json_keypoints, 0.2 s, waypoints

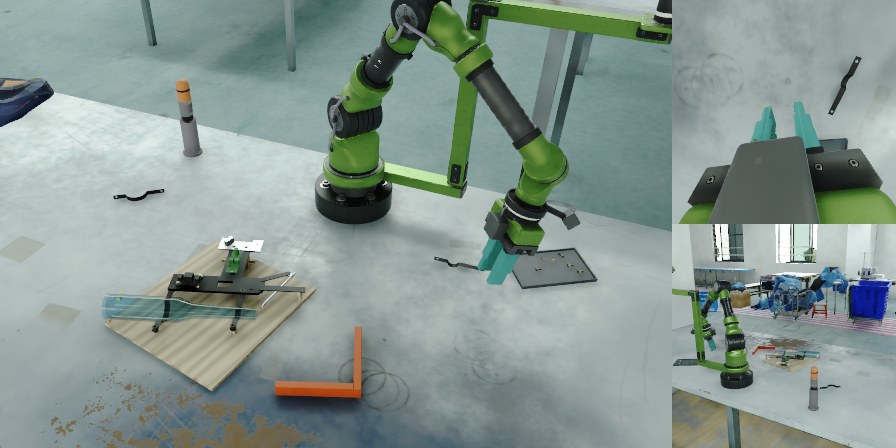R 192 342 71, 14 -22 -97, -79 -62 3, 27. Camera 1054 430 787, -73 -33 -60, -41 91 0
{"arm": {"points": [175.3, 368.1, 186.7, 210.2, 356.7, 70.0, 173.4, 327.8, 71.2]}}

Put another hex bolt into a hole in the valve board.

{"arm": {"points": [134.3, 391.8, 181.8, 162.1, 380.4, 64.5, 137.3, 359.8, 65.0]}}
